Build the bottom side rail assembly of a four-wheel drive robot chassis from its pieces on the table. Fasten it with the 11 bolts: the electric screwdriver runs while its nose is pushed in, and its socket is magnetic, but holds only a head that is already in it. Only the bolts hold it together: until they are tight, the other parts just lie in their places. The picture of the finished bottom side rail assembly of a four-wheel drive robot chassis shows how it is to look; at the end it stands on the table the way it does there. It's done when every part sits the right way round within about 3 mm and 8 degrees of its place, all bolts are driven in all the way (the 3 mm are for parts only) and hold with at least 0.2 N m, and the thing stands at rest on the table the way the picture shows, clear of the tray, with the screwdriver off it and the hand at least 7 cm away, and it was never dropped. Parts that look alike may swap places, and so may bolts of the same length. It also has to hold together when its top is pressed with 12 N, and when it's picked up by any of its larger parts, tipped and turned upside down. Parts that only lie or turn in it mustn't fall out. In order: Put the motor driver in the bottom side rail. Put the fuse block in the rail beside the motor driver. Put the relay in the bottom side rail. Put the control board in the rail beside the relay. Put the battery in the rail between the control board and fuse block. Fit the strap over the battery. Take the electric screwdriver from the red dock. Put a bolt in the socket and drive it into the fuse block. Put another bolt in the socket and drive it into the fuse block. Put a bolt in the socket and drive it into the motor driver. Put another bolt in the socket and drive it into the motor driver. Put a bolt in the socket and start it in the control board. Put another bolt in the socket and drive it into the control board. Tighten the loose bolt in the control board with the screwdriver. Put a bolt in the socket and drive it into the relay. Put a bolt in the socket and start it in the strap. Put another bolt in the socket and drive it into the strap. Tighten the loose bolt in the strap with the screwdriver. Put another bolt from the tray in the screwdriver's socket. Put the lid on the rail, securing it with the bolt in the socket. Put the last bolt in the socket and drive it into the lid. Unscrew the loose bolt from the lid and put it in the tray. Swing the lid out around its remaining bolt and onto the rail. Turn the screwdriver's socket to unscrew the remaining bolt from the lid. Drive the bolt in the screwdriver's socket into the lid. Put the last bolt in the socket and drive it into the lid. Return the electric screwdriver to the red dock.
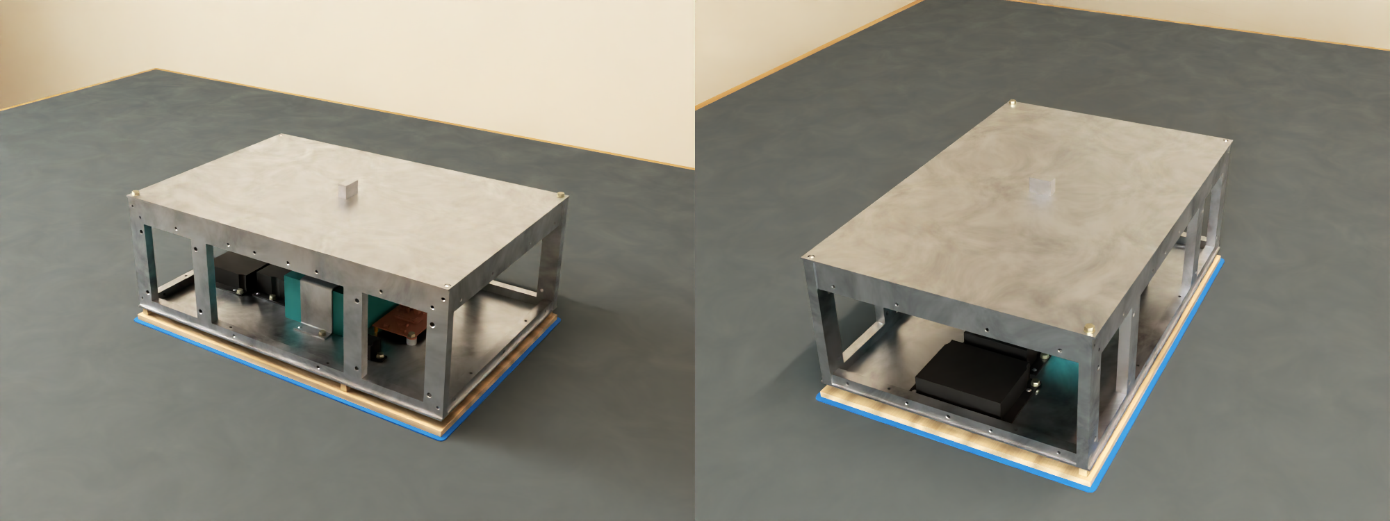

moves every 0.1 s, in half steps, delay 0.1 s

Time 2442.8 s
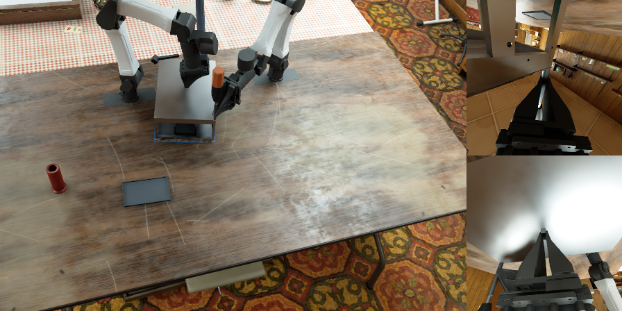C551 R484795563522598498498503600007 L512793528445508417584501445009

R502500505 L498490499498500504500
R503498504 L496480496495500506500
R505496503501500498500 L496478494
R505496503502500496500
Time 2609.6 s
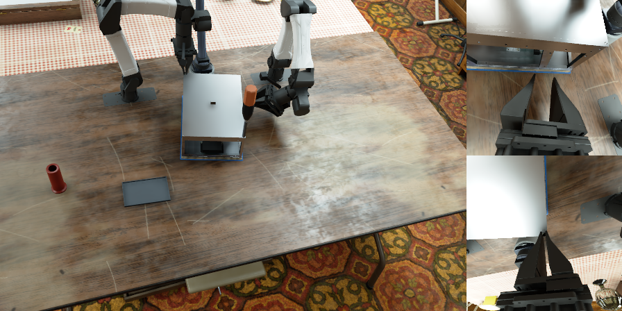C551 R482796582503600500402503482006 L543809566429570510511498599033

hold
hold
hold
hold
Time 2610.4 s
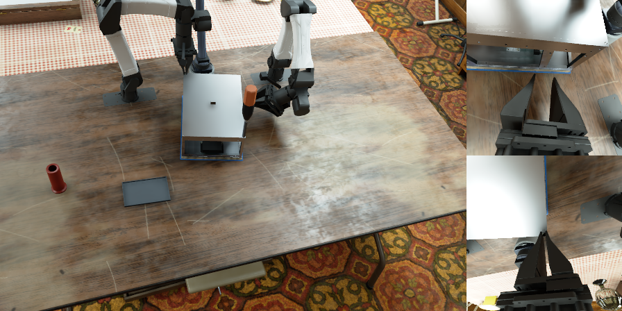C551 R482796582503600500402503482006 L543809566429570510511498599033

R498502499499496502500
hold
hold
hold
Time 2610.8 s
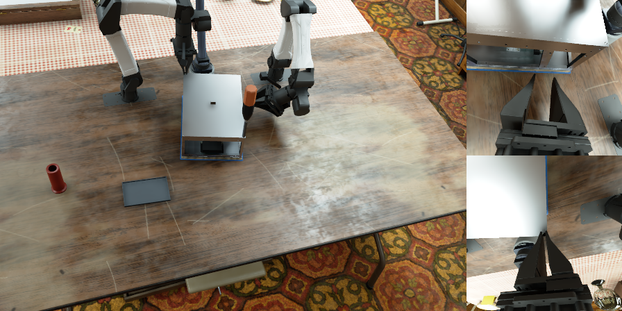C551 R482796582503600500402503481006 L543809566429570510511498599033

hold
R498500499500500500540
R498500499500500500540
R496500498499500502540
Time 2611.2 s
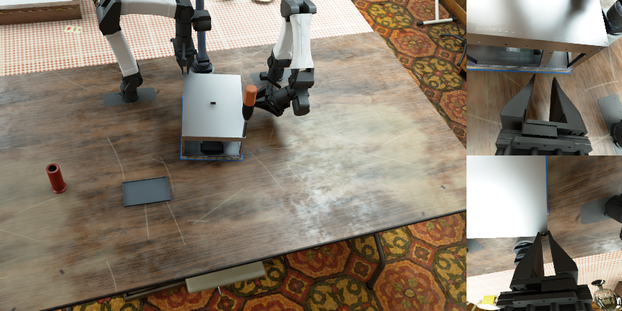C551 R482796582503600500402503481026 L543809566429570510511498599033

R496502498499500502538
hold
hold
R500500500
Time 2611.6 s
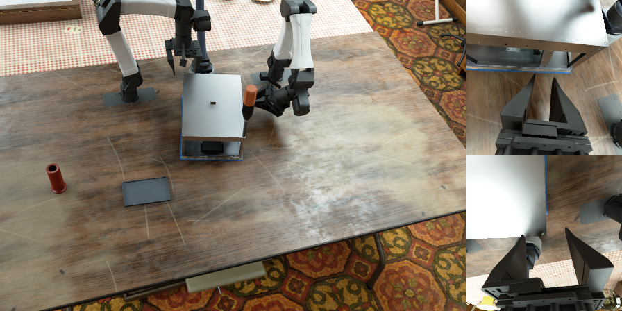C551 R482796582503600500402503481075 L543809566429570510511498599033

hold
hold
hold
hold
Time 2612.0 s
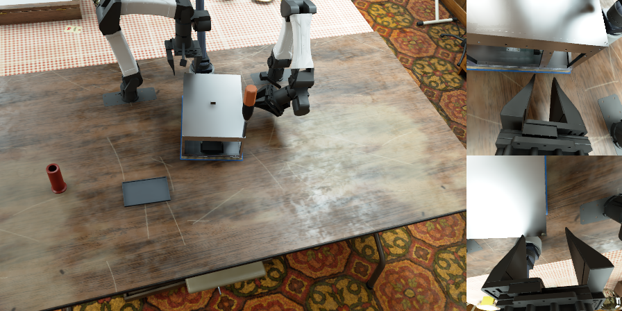C551 R482796582503600500402503481075 L543809566429570510511498599033

hold
hold
hold
hold
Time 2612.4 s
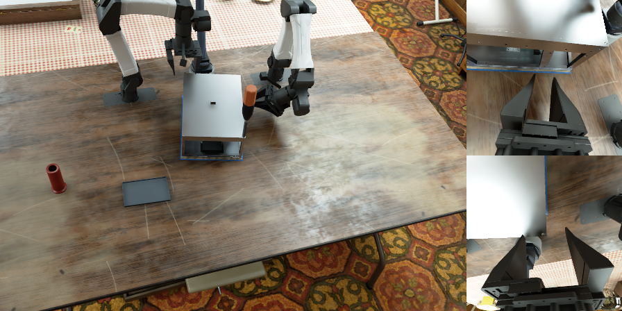C551 R482796582503600500402503481075 L543809566429570510511498599033

hold
hold
hold
hold
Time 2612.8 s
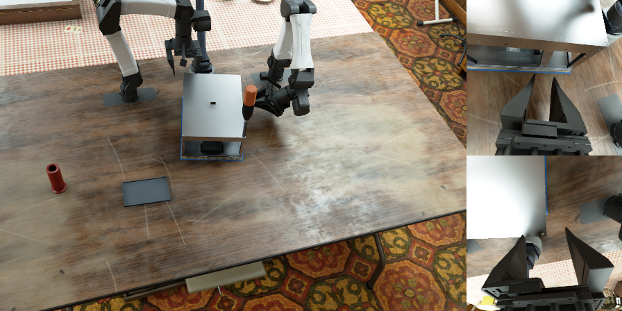C551 R482796582503600500402503481075 L543809566429570510511498599033

hold
hold
hold
hold
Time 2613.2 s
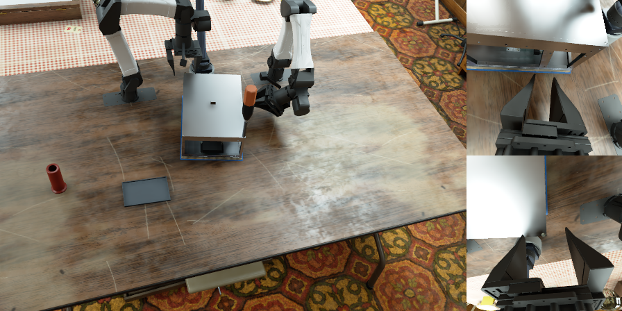C551 R482796582503600500402503481075 L543809566429570510511498599033

hold
hold
hold
hold
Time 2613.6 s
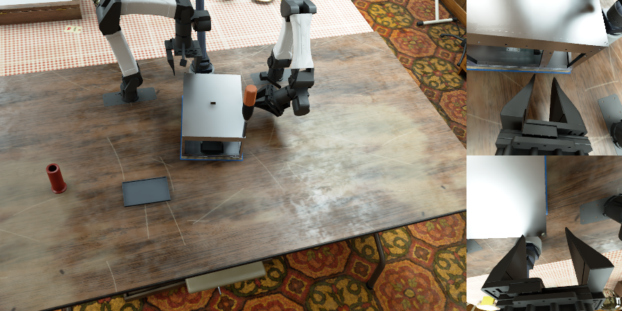C551 R482796582503600500402503481075 L543809566429570510511498599033

hold
hold
hold
hold
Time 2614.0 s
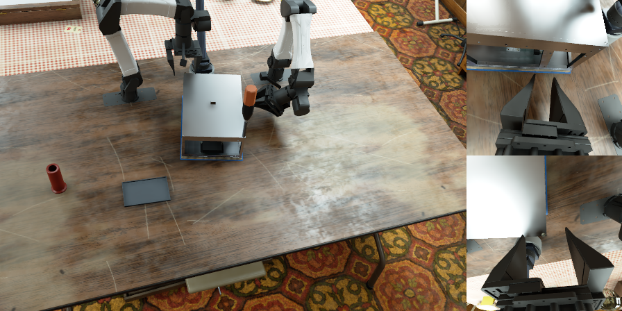C551 R482796582503600500402503481075 L543809566429570510511498599033

hold
hold
hold
hold
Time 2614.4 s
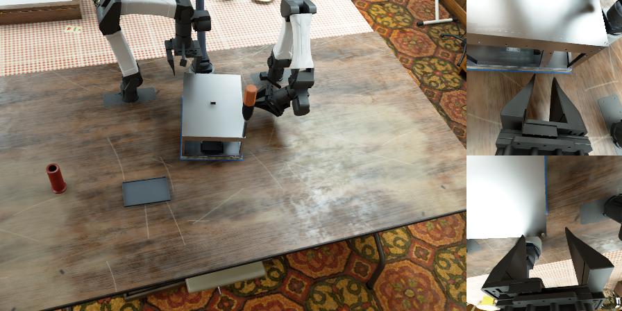C551 R482796582503600500402503481075 L543809566429570510511498599033

hold
hold
hold
hold
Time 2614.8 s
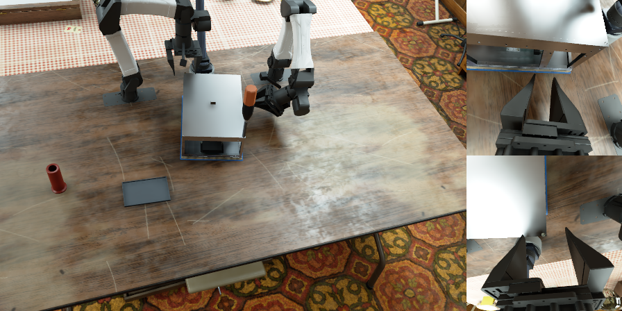C551 R482796582503600500402503481075 L543809566429570510511498599033

hold
hold
hold
hold
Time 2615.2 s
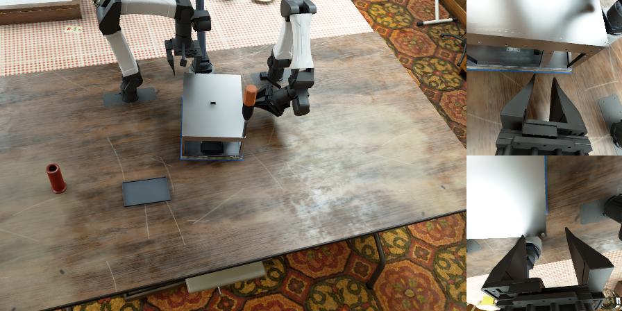C551 R482796582503600500402503481075 L543809566429570510511498599033

hold
hold
hold
hold
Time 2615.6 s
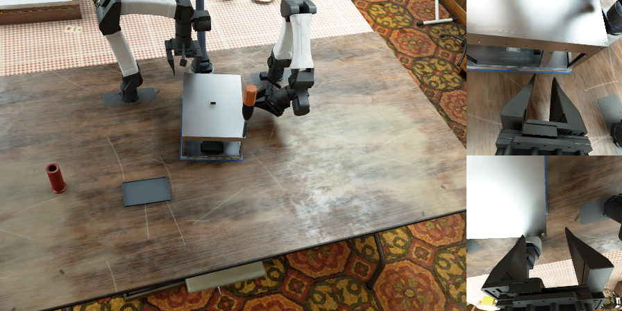C551 R482796582503600500402503481075 L543809566429570510511498599033

hold
hold
hold
hold
